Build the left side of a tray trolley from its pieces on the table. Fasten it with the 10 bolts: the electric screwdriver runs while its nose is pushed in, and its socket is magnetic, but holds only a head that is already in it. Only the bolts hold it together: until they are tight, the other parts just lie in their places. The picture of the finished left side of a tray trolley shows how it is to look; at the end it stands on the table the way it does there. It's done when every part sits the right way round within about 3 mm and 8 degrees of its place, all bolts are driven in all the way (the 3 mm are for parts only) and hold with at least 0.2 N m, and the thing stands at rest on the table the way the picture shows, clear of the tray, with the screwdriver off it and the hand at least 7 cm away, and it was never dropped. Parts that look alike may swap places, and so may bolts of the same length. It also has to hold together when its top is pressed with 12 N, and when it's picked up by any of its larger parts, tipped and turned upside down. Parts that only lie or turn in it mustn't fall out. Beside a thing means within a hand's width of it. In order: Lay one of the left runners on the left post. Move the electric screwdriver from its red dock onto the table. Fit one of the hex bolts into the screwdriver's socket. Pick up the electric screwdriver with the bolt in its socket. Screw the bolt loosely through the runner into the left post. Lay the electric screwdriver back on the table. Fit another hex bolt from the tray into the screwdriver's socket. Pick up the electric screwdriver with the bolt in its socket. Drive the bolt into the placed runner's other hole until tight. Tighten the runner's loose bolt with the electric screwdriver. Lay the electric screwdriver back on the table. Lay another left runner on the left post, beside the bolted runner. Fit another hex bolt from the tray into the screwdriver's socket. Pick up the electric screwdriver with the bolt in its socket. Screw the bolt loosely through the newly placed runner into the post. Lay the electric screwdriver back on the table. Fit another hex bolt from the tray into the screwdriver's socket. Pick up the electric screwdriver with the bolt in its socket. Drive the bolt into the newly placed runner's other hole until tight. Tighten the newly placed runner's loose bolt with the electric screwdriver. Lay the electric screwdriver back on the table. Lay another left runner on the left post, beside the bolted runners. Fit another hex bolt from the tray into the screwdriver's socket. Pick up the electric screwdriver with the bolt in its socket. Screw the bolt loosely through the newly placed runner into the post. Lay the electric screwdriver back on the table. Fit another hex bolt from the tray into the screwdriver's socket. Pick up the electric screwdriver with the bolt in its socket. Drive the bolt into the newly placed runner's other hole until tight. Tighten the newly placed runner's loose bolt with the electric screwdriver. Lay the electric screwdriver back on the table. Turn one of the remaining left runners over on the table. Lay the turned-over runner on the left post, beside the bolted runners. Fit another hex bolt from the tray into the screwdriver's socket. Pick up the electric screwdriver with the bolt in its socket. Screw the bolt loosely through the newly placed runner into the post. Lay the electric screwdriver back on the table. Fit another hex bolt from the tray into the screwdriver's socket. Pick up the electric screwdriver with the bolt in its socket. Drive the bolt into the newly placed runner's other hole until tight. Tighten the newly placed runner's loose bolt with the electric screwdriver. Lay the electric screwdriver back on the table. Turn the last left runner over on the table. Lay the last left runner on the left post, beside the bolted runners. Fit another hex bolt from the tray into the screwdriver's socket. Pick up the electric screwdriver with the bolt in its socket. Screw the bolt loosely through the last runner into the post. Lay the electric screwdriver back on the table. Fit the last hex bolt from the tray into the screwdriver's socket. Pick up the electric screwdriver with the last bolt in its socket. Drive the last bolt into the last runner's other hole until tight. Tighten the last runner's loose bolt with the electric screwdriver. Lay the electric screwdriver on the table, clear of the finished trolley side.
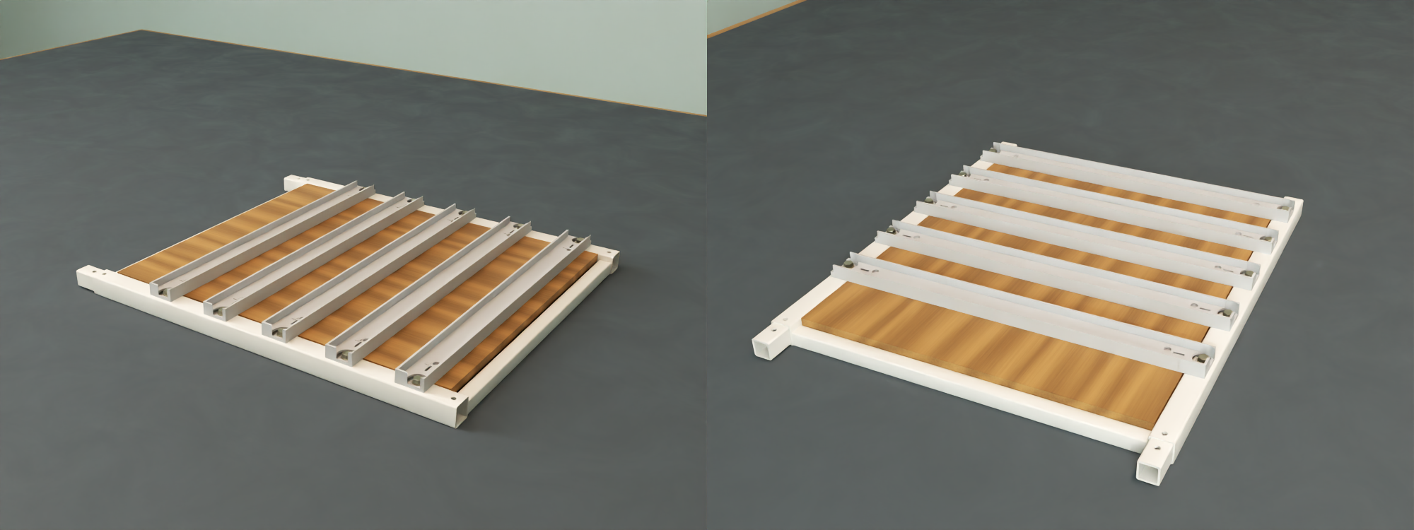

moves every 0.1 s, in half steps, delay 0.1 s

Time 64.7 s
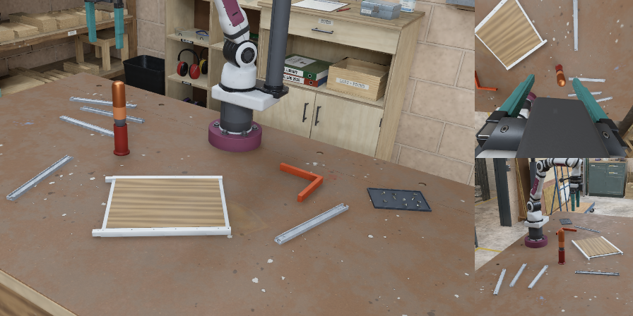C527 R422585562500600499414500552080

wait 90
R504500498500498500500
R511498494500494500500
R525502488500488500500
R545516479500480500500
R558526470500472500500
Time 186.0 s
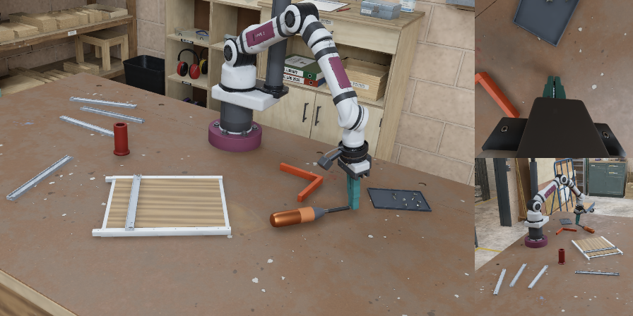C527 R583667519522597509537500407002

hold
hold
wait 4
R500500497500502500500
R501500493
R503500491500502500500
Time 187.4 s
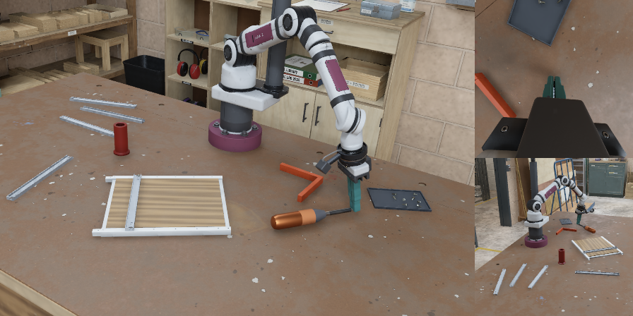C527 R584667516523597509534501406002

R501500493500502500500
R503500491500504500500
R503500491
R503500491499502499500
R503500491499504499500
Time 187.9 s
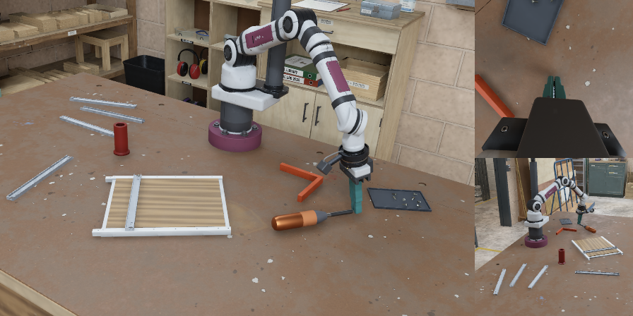C527 R584667514523597508531501405002

R501500490
R503500491500502500500
R501500493500502500500
R501500493500504500500
R501500493
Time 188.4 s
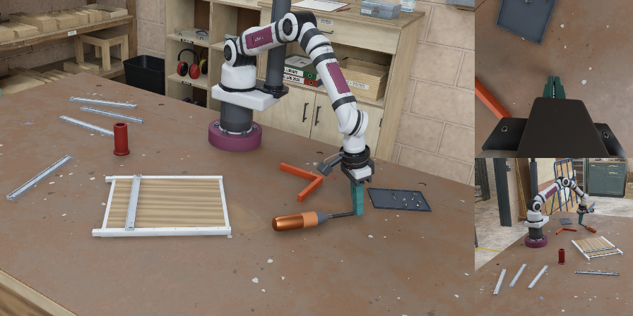C527 R585667512523597508529501404002

R500500494
hold
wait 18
R499500499
R497500497500500500515
R496500499500500500509
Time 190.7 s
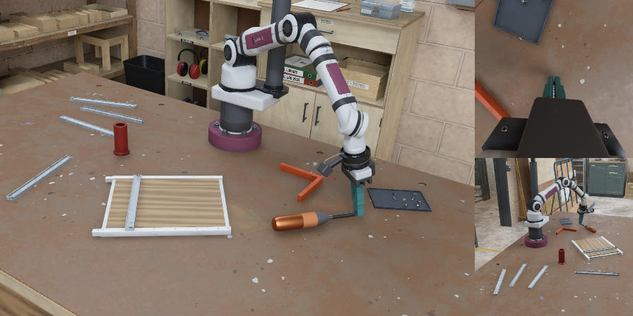C527 R585667511524597508528501404002

R497500500
hold
hold
hold
hold
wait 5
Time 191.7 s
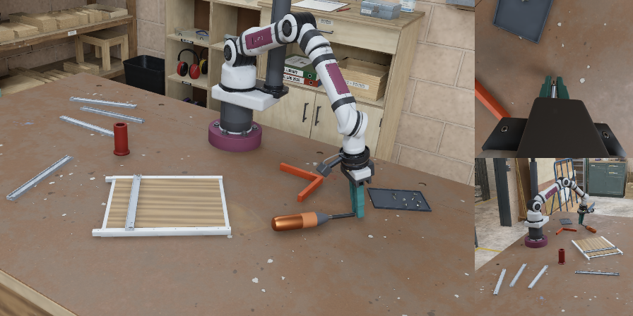C527 R584667511524597508528501404011

hold
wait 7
R504498501
R513496504
R514484505503508500540
R506462503508524497540
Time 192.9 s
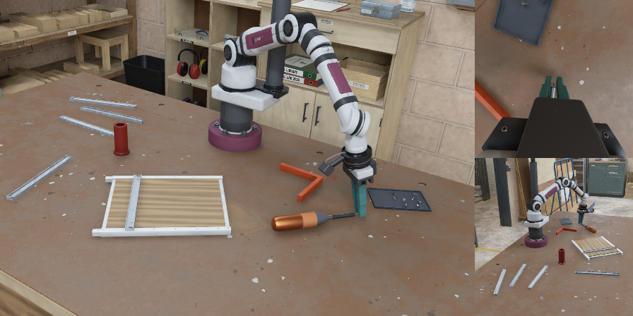C527 R586665512524597508526501403011

R493450502515538495540
R480454501522548494540
R470466505525556493532
R465480511528558493500
R462490514531556496500
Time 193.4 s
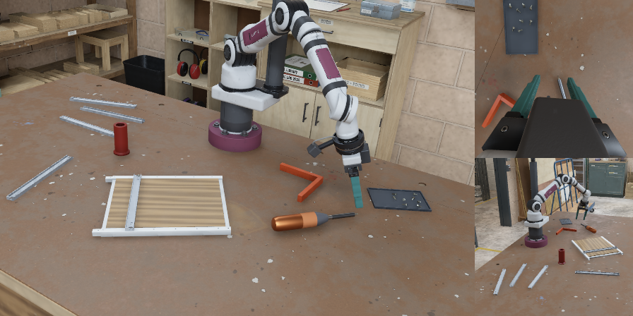C527 R581655513534593513481520404060

R464494515532556495500
R465496517534556496500
R465496517534554496500
R467498518535554497500
R467498518537552499500
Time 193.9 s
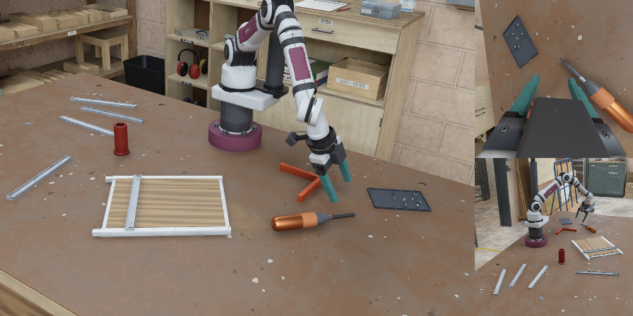C527 R571653517547586519440548436060

R468498517538552500500
R468498514540552499500
R469498507540550499500
R472498501541548500500
R473498494542548498500
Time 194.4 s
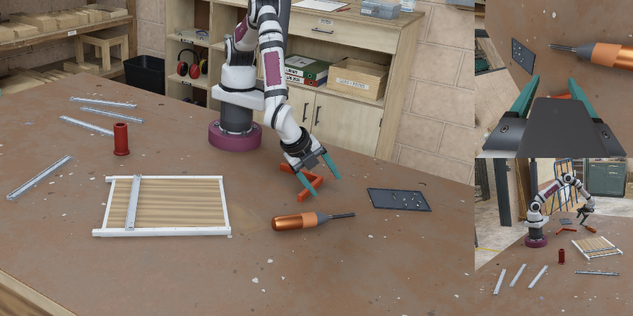C527 R563653519559577524422562491060

R478498485542548498500
R481496477544546500500
R485498472545544501500
R486498468547544500500
R489498465547542500500
